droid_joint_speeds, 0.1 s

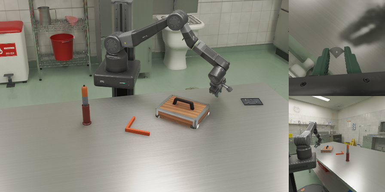R joints -75 71 50 41 66 -2, 153 653 39, -58 16 -80, 65 -50 -57, 27. Torso joints 474. Base. Camera 2076 449 1005, -88 -11 -47, -14 99 1

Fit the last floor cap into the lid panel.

[-0.03, -0.08, 0.14, -0.04, -0.22, -0.64, 0.78, 0.000, 0.000, 0.000, 0.00]
